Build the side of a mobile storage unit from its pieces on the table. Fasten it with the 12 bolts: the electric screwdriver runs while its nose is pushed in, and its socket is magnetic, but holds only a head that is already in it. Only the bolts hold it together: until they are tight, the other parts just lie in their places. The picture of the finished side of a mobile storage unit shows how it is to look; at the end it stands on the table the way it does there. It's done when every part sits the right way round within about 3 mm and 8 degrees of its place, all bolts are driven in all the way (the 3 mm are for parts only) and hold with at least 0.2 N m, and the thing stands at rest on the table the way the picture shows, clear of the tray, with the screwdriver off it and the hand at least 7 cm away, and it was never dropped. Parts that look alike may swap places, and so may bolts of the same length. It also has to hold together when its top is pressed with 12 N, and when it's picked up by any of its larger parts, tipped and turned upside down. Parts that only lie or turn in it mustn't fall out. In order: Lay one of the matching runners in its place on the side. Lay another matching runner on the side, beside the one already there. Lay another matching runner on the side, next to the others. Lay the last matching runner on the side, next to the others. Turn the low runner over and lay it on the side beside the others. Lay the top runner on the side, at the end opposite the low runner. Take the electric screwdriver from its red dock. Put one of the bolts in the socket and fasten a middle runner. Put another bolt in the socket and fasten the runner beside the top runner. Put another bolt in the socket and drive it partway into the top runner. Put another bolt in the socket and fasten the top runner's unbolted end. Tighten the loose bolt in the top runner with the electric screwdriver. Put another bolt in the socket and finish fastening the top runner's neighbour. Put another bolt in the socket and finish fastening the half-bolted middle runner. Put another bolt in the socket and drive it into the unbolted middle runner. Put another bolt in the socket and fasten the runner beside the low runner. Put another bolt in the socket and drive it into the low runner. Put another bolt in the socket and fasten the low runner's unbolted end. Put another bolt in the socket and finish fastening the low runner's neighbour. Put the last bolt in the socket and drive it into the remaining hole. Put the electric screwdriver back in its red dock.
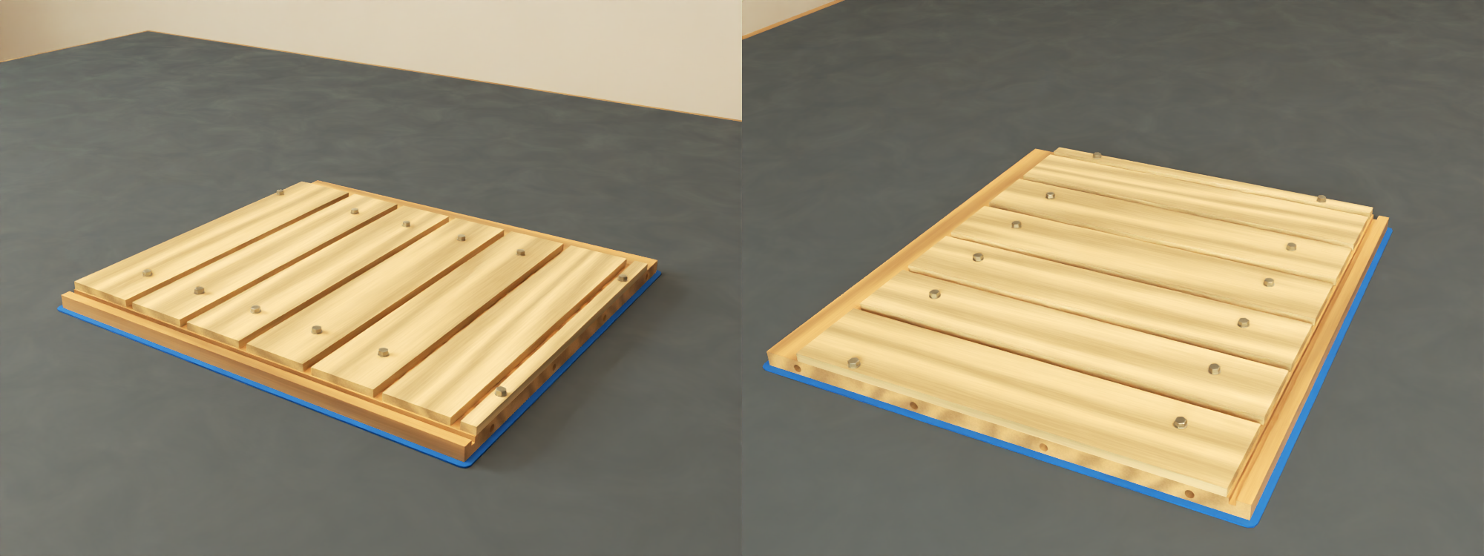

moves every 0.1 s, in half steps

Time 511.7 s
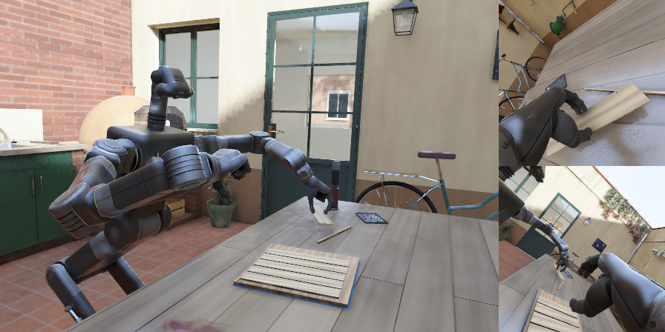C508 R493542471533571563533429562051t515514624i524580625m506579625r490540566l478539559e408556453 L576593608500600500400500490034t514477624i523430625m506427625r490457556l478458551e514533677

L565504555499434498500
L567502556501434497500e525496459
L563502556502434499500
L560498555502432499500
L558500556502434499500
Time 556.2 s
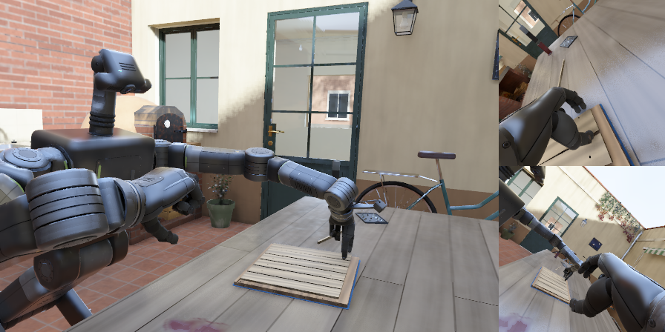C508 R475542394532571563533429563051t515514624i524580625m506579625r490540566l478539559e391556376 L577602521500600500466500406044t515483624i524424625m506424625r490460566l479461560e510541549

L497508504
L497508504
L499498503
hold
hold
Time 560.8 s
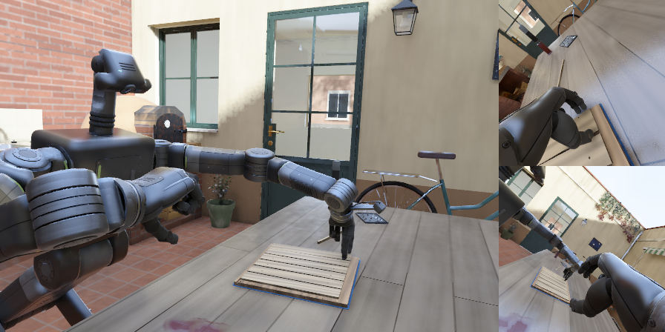C508 R475542394532571563533429563051t515514624i524580625m506579625r490540566l478539559e391556376 L577602521500600500466500406038t515480624i524426625m506427625r490460566l479461560e510541550

Lt500495500i500504500m500505500
Lt500496500i500504500m500504500
L496498500t500498500i499500500m500501500
Lt500495499i499501500m500503499r500500498l500500498
Lt500496499r500500497
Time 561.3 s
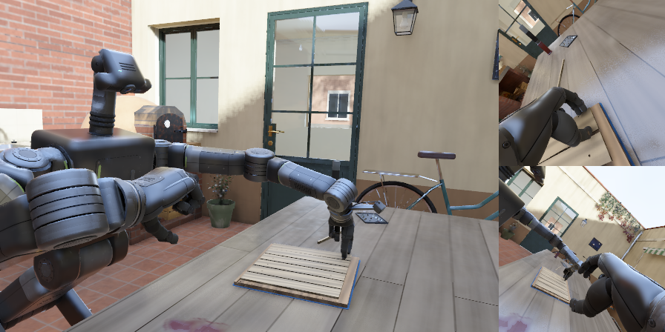C508 R475542394532571563533429563051t515514624i524580625m506579625r490540566l478539559e391556376 L577602521500600500466500406029t515474624i523430625m506430625r490460565l479461559e510541550

L498500501t500494499i500504500m500505499r500500497l501500497
Lt500494499i500505499m500504499r500500497l501500497
Lt500494499i500505499m500504499r500500497
L499498503t500493498i500505499m500504499r500500497l500500498
Lt501494498i500504499r500500497l500500498
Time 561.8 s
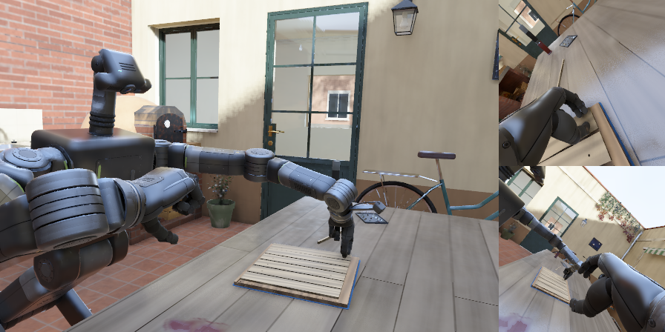C508 R475543394532571563533429563051t515514624i524580625m506579625r490540566l478539559e391556376 L577603521500600500466500406014t516465622i523436624m506436623r490460560l479461555e510541549

Ll500499498
Lt500498500r500499498l500499498
Li500501500r500499498l500499498
Lt499513503i500494502m500494502r500500506l500501504
Lr500501506l500501505
hold
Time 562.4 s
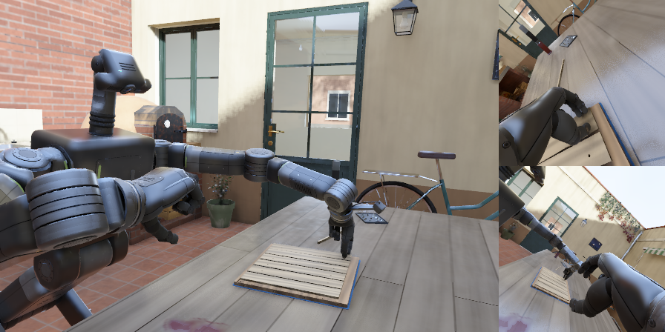C508 R475542394532571563533429563051t515514624i524580625m506579625r490540566l478539559e391556376 L577602521500600500466500406019t515468623i523435625m506434624r491460561l479461555e510541549

Lr500500504l500500504
hold
Li501499500
Li501498500
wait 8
Li499500500
Li499500501
hold
hold
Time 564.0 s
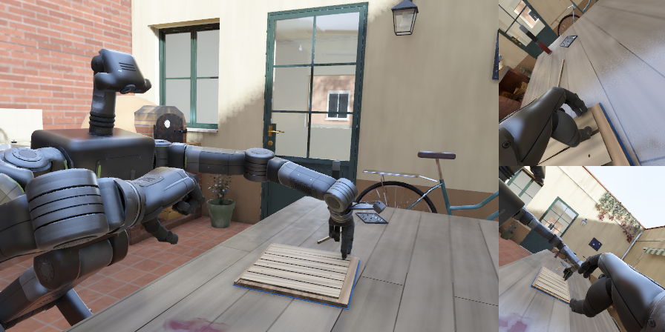C508 R475542394532571563533429563051t515514624i524580625m506579625r490540566l478539559e391556376 L577602521500600500466500406029t515475624i523432626m506431625r490460566l479461560e510541549

hold
hold
hold
Li500500499
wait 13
L498488501
L498466501
L498448501
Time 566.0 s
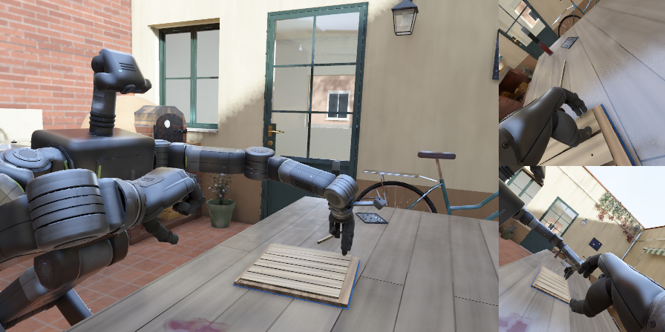C508 R475543394532571563533429563051t515514624i524580625m506579625r490540566l478539559e391556376 L577598521500600500466500406029t515475624i523432625m506431625r491460566l479461560e510540550

L496442502
L496452502
L498474501
hold
hold
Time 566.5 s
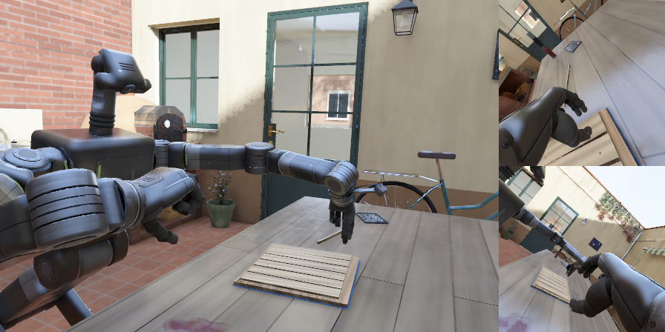C508 R475542394532571563533429563051t515514624i524580625m506579625r490540566l478539559e391556376 L577591521500600500466500406029t515475624i523432625m506431625r491460566l479461560e510536551

hold
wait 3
Lt500502501i500496501m500502499
Lt499512502i498488502m499514489
Lt500524502i497474502m499524471
Lt501529499i494470498m500521458
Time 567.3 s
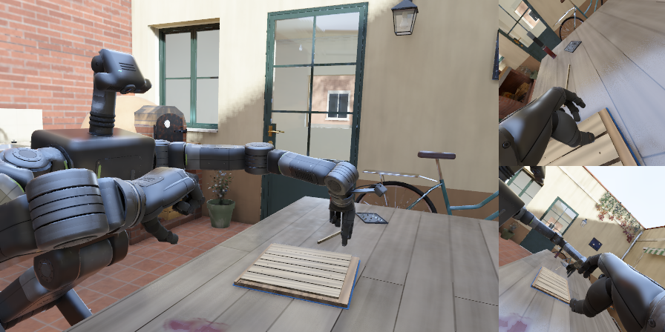C508 R475542394532571563533429563051t515514624i524580625m506579625r490540566l478539559e391556376 L577591521500600500466500406046t515493627i521411628m505452604r491460566l479461560e510536551

Lt501522497i495480497m501508465
Lt500515497i495488497m501501483
Lm500501494
Lm500501496
hold
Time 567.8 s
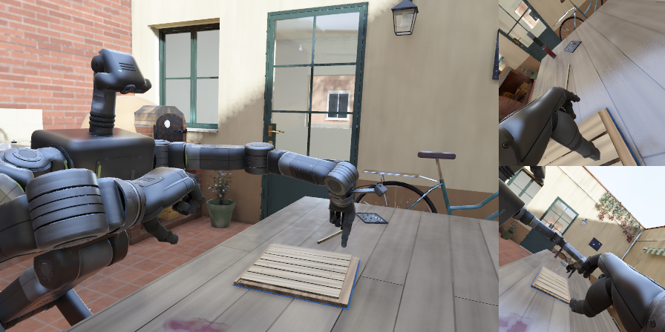C508 R475542394532571563533429563051t515514624i524580625m506579625r490540566l478539559e391556376 L577591521500600500466500406071t515512623i515396624m506457576r491460566l479461560e510536551

L495498504499504498500t500492501i500503501
L478502510498518496500t500486501i500508501
L461506517498534492500t500485500i500512501
L449508523497544490500t500488495i500510500e488492608
L436508524495554489500t500488488i500505498
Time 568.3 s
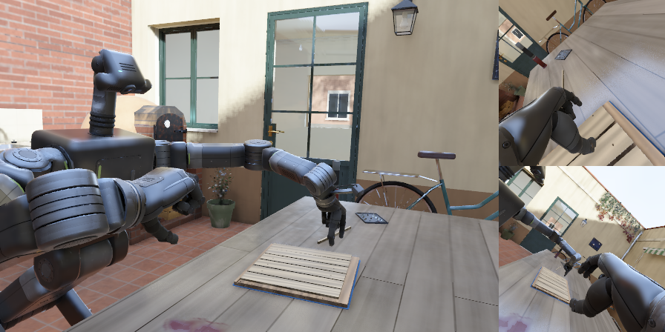C508 R475542394532571563533429563051t515514624i524580625m506579625r490540566l478539559e391556376 L570592523505600498447501415048t515495623i515409626m506456575r491460566l479461560e509535567

L428510526495562489500t501489484i500507490
L423512529494566487500t501491487i500511482
L421512529496566487500i501510484
L422508531496566487500t499499499i500503499e433504615
L425506530495562489500t501490498i501507500m500500498r500499498l500500498
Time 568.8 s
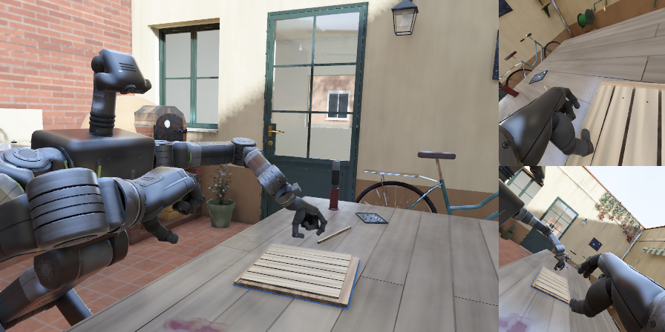C508 R475542395532571563533429563051t515514624i524580625m506579625r490540566l478539559e391556376 L550595531514598488407509463029t516483607i516422612m506456575r491460566l479461560e497536599

L429506528495558489500t501483496i502515497m500500497r500500497l500500497
L434508525496552491500t502480493i503520491m500500497l501500497
L443506521496546491500t500505501i500498497m500500501r500500501l500500501
L450506520496542491500t499514503i499489500
L451506519496540491500i498487502
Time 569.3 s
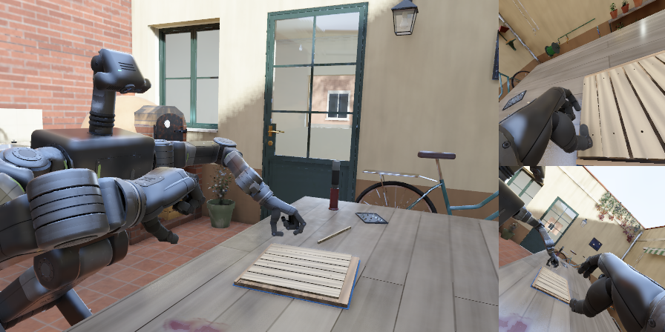C508 R475542395532571563533429563051t515514624i524580625m506579625r490540566l478539559e391556376 L535597536515596479402517506021t517478606i517428607m506457574r491460565l479461559e477538619

L453506518497540493500m500500501l500500501
L451506519497540493500
L461502517497534493500
L478500510497520495500
L493498503
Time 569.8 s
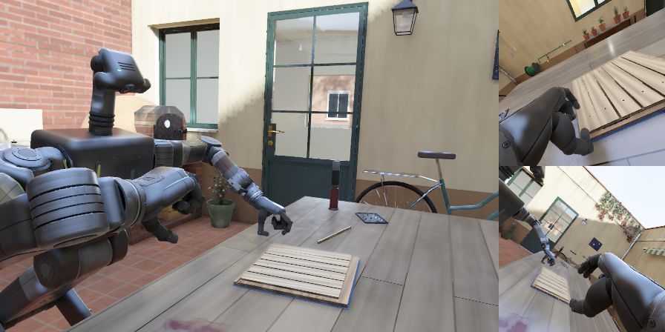C508 R475542395532571563533429563051t515514624i524580625m506579625r490540566l478539559e391556376 L526598540514595473408523531026t516481606i516425608m506457574r490460566l479461560e461538628

hold
hold
hold
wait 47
L500500500
L502510499
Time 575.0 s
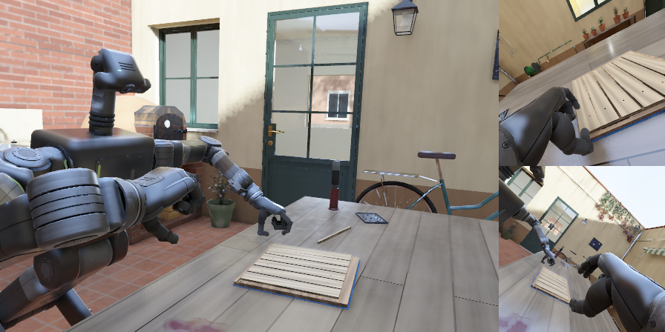C508 R475542395532571563533429563051t515514624i524580625m506579625r490540566l478539559e391556376 L526598540514595472408523531026t516481606i516425608m506457574r490460566l479461560e461538629

L502518499
L502520499
L502520499
L504520498
L504516498500500500500
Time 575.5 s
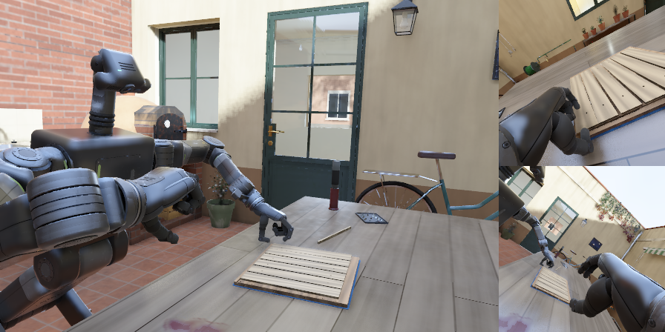C508 R475542395532571563533429563051t515514624i524580625m506579625r490540566l478539559e391556376 L527604539514595472408523531026t516481606i516425608m506457574r490460566l479461560e464539627

hold
hold
L498498501
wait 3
L498498501
L497500504
hold
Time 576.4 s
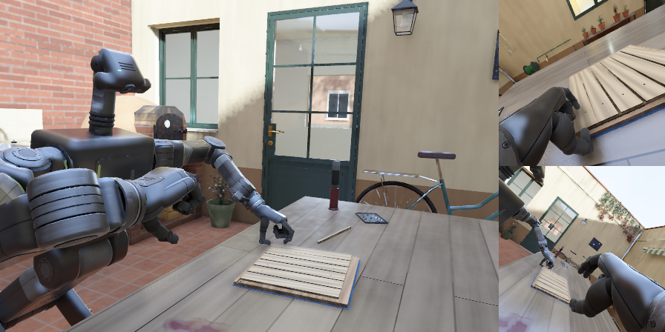C508 R475542395532571563533429563051t515514624i524580625m506579625r490540566l478539559e391556376 L527605539514595472408522531026t516481606i516425608m506457574r490460566l479461560e464539627

L499502503
L500502500
L499502498
L499502498
L497502499
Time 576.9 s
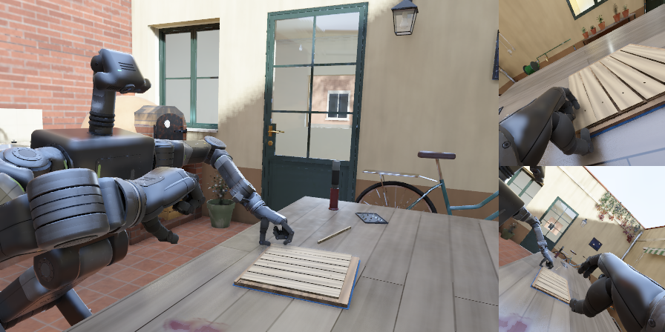C508 R475542395532571563533429563051t515514624i524580625m506579625r490540566l478539559e391556376 L528606539514595473408522531026t516481606i516425608m506457574r490460566l479461560e465539627

L498502501
L498498501
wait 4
Lt500501501
hold
hold
L498496501
